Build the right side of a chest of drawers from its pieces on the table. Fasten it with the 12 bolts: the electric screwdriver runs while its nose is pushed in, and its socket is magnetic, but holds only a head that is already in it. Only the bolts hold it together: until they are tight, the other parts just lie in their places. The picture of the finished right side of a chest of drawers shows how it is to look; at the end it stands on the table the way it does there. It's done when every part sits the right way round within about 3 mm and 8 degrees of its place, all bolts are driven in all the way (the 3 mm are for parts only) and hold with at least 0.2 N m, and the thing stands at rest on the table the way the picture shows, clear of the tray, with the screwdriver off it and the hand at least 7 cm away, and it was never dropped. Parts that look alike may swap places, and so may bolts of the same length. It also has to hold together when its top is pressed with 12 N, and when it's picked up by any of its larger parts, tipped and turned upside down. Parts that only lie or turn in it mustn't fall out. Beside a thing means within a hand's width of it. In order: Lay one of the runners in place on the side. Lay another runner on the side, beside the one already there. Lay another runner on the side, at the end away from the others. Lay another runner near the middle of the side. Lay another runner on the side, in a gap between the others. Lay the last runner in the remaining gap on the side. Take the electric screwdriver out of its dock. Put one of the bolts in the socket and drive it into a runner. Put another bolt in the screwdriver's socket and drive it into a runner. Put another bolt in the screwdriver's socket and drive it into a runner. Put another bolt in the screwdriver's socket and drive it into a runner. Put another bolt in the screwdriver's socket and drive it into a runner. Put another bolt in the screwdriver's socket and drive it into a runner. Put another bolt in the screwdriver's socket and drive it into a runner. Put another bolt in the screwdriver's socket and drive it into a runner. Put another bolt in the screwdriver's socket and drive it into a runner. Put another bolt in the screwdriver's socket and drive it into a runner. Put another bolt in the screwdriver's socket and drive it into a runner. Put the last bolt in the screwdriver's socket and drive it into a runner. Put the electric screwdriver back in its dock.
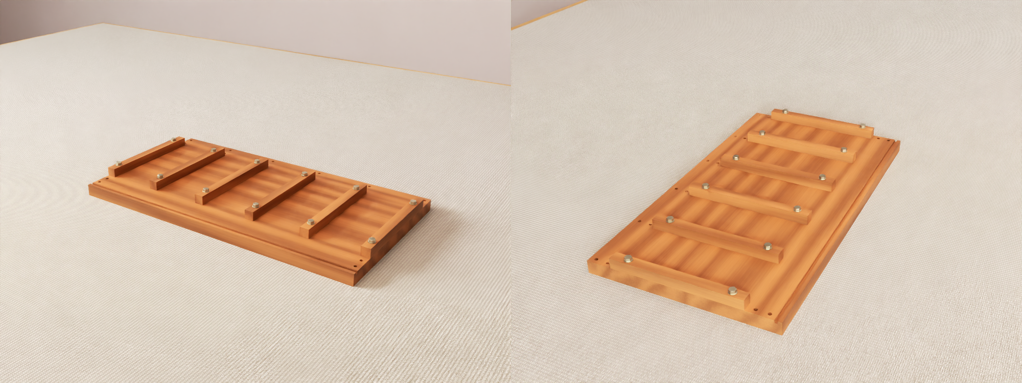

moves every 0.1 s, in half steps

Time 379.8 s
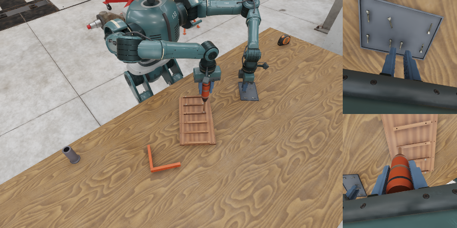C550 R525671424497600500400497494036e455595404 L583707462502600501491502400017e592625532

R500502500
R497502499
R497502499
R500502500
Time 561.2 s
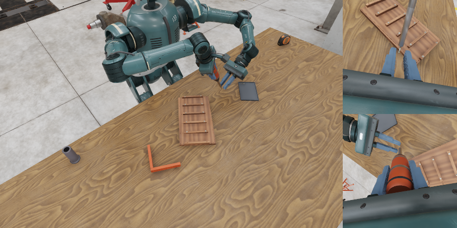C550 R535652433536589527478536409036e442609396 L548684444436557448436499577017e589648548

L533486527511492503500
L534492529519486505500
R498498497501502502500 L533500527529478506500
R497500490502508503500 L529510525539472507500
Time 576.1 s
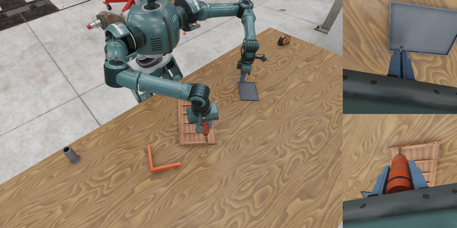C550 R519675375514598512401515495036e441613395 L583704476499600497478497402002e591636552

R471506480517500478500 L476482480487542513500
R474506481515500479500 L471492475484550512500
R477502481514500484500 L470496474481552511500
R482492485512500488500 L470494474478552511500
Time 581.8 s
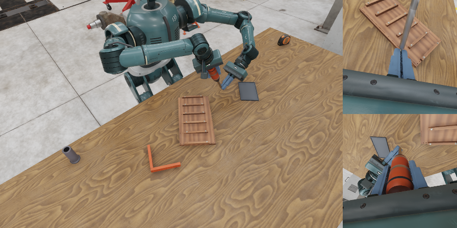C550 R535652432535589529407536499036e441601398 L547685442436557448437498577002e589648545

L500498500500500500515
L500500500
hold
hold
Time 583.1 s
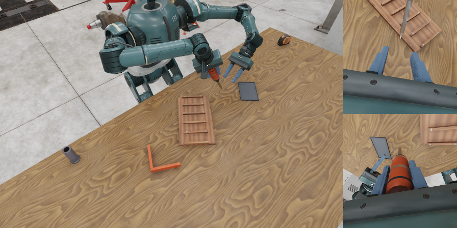C550 R535652432534589529407536499036e441601398 L557678452447568450433503574049e590640554

R480502468494500506500 L537454553523484453540
R467502450492500510500 L539450556525484452540
R458504432489500513500 L541448557525484452540
R453508419489500516500e474496499 L543446558524484450534
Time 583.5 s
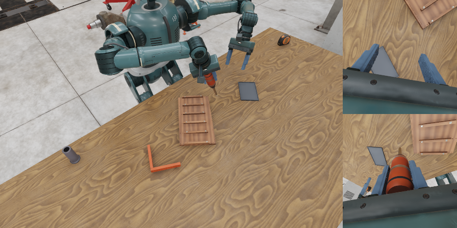C550 R528653422528593524404529497036e437601397 L566667464481589459427515567085e590631558

R451510415487500517500 L538450554523486453500e501464495
R450510418486500516500 L533456550522488459500
R448510419486500516500 L525466537516490469500
R446514416485500518500 L515476524511494479500
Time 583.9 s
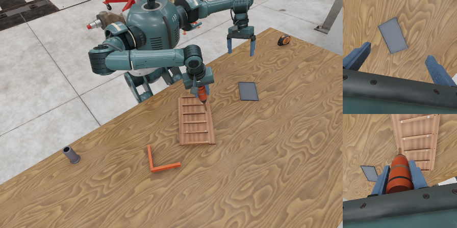C550 R517656403516598514402517495036e432601397 L574657475513595472427528563110e590625557

R449512416485502518500 L507486512505498490500
R450510418487500517500
R454512428488500514500 L500500500502500499500
R460518438488500514500
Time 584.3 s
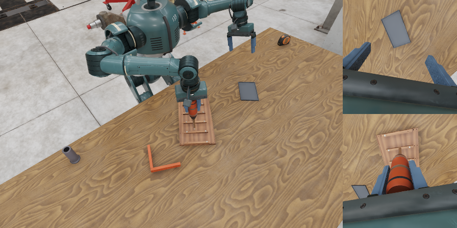C550 R507659385504600504400504494036e429602396 L575656477518595475428530563110e590624556

R469524453490500511500e500502500
R482526471494500506500
R492522486
R498516497
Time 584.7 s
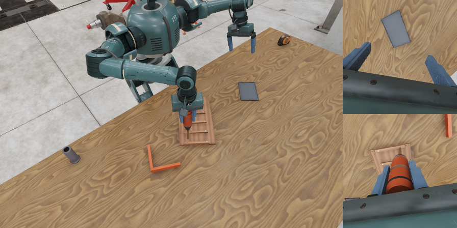C550 R502665378498600499400498494036e429603396 L575656477518595475428530563110e590624556

R500508500
hold
hold
hold
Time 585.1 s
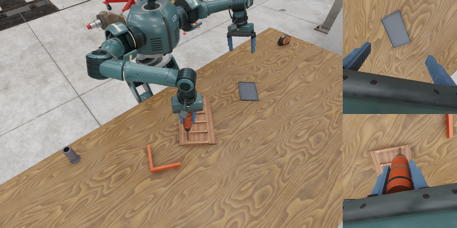C550 R502666378498600499400498494036e429604395 L575656477518595475428530563110e590624556

hold
hold
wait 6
R500500500
hold
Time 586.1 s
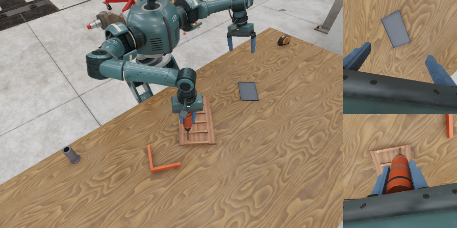C550 R502666378498600499400498494036e429604395 L575656477518595475428530563110e590624556

R498504501
R498506504
R498508504
R498506504
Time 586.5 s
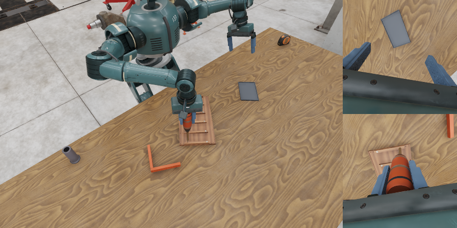C550 R502668378498600499400498494036e428605395 L575656477518595475428530563110e590624556

R498506504501500502500
hold
R499500503
hold
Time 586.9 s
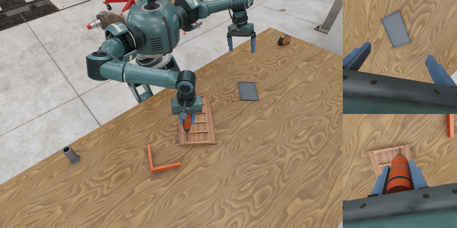C550 R501669379497600499400497494036e429605395 L575656477518595475428530563110e590624556

hold
hold
hold
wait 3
R503498501
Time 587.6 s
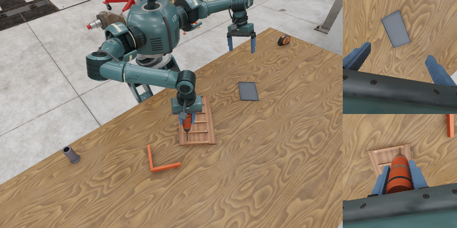C550 R501669379497600499400497494036e428605395 L575656477518595475428530563110e590624556

hold
R502500499
R500502500
R501504502
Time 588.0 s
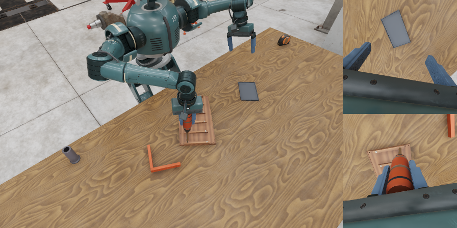C550 R502670379497600500400497494036e429605395 L575656477518595475428530563110e590624556

R501504502
hold
R501500502
R500498500
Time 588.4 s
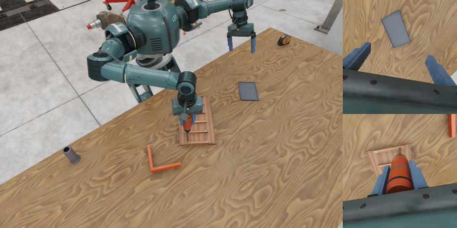C550 R502671379497600500400497494036e429606395 L575656477518595475428530563110e590624556

hold
hold
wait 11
R500500500
hold
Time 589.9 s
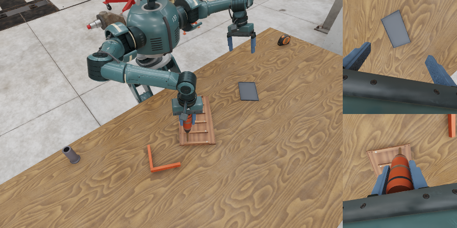C550 R502671379497600500400497494036e429606395 L575656477518595475428530563110e590624556

R500500500
R501500502
R503502501
R502504499
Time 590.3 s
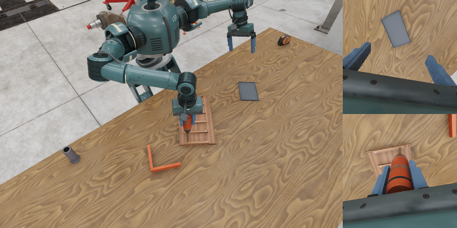C550 R502671379497600500400497494036e429606395 L575656477518595475428530563110e590624556

R500502500
R500502500499500498500
R501502502
hold
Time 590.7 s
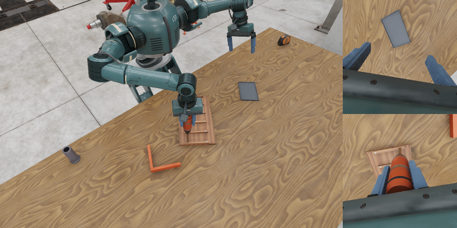C550 R502672379497600499400497494036e429606395 L575656477518595475428530563110e590624556

R502500499
R502500499
R502500499
R502500499
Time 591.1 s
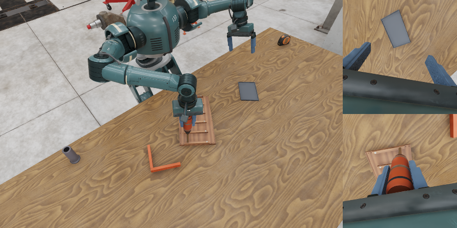C550 R502673379497600500400497494036e430607395 L575656477518595475428530563110e590624556

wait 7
R500502500
hold
R500504500
R500506500
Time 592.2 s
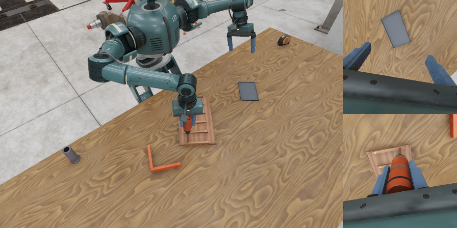C550 R502673379497600499400497494036e429607395 L575656477518595475428530563110e590624556

R500510500
R500510500
R500510500
hold
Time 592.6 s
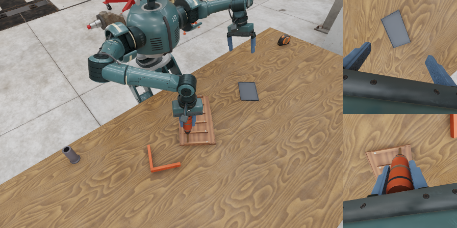C550 R502674379497600499400497494036e429607395 L575656477518595475428530563110e590624556

hold
R502508499
R502510499
hold
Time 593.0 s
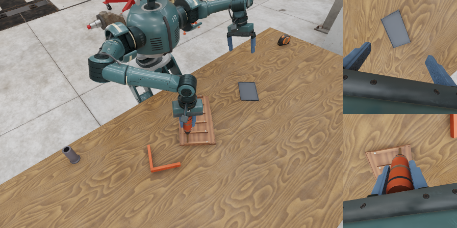C550 R502674379497600499400497494036e430607395 L575656477518595475428530563110e590624556

hold
hold
hold
R502510499
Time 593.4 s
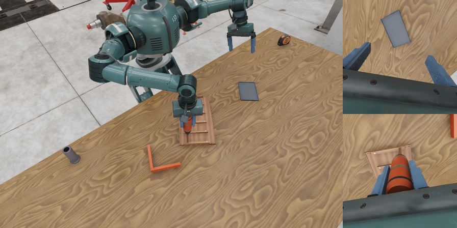C550 R502674379497600499400497494036e430607394 L575656477518595475428530563110e590624556

hold
hold
hold
hold
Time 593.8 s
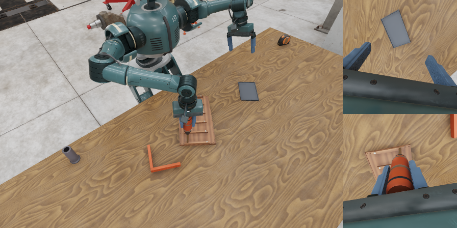C550 R502674379497600499400497494036e430607394 L575656477518595475428530563110e590624556

hold
R500510500
hold
hold
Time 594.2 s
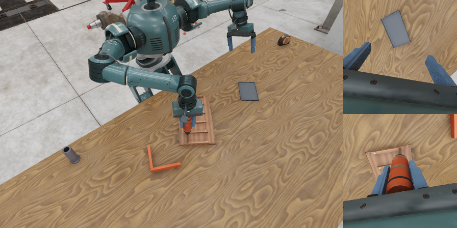C550 R502674379497600499400497494036e430607394 L575656477518595475428530563110e590624556

hold
R501510497
hold
hold
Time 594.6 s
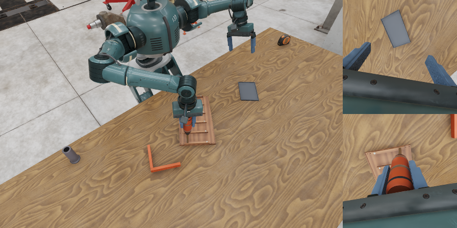C550 R502675379497600500400497494036e430608394 L575656477518595475428530563110e590624556

R500508500
hold
hold
hold
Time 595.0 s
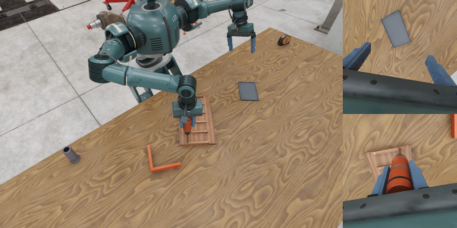C550 R502675379497600499400497494036e429607394 L575656477518595475428530563110e590624556

hold
hold
R500510500
hold
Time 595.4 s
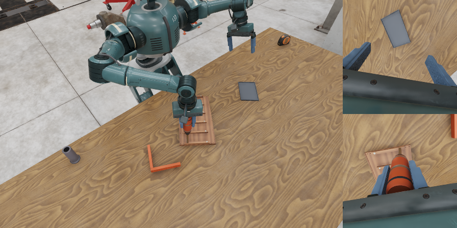C550 R502675379497600499400497494036e429608394 L575656477518595475428530563110e590624556

hold
R502510499
hold
hold
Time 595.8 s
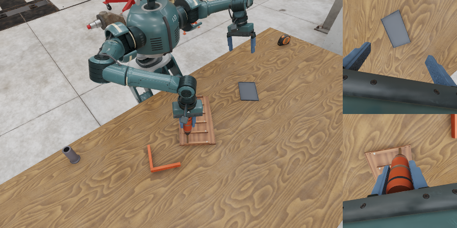C550 R502675379497600499400497494036e430608394 L575656477518595475428530563110e590624556

hold
R500510500
hold
hold
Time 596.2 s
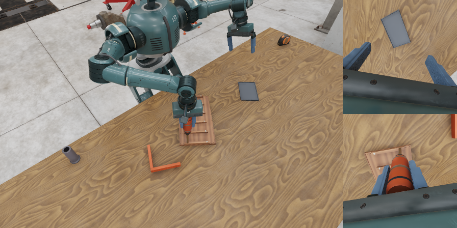C550 R502675379497600499400497494036e430608394 L575656477518595475428530563110e590624556

hold
hold
hold
hold
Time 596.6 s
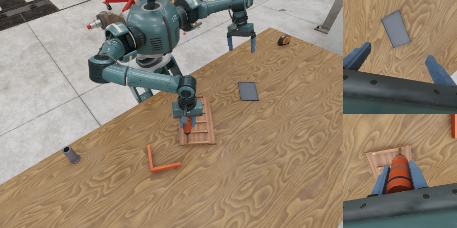C550 R502675379497600499400497494036e429608394 L575656477518595475428530563110e590624556

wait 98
R501508497
R501504497
R498502497501500497500
R495500496501500495500
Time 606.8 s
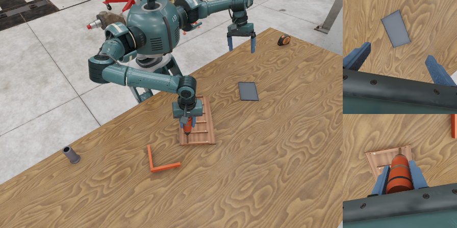C550 R502675379497600500400497494036e429608394 L575656477518595475428530563110e590624556

R489498490505500490500
R483500484510500485500
R479502480514502480500
R476502480514502477500
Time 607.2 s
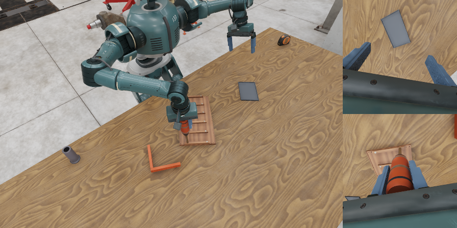C550 R498675376508599508401508494036e421611393 L575656477518595475428530563110e590624556

R476504480514500477500
R475506478516500476500
R476504480515500479500
R478502483512500481500
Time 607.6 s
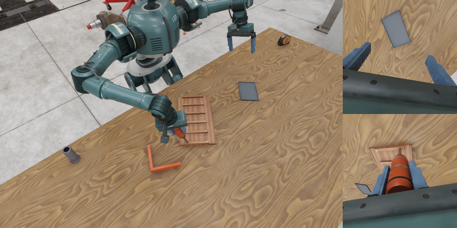C550 R493676372524595521403526497036e411617393 L575656477518595475428530563110e590624556

R483492487509500488500
R486482492506500491500
R488466500
R485452507499500503500
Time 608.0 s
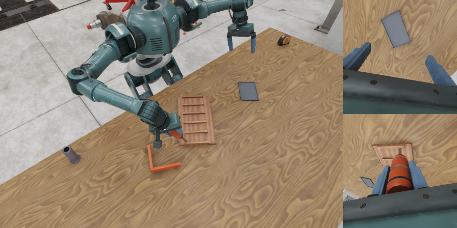C550 R490673370531592525405532498036e406619394 L575656477518595475428530563110e590624556

R474446518495500508500e478470511
R458448530492500510500
R437452538489500513500
R419460540487500517500
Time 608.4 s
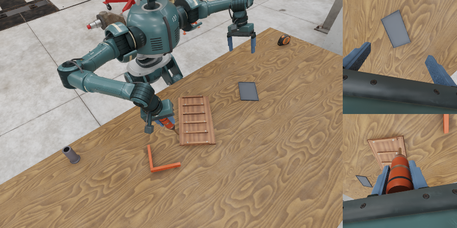C550 R481662376524595519403525496036e398613397 L575656477518595475428530563110e590624556

R416466542486500520500
R416464546486500520500
R418460545486500520500
R418460543487500517500
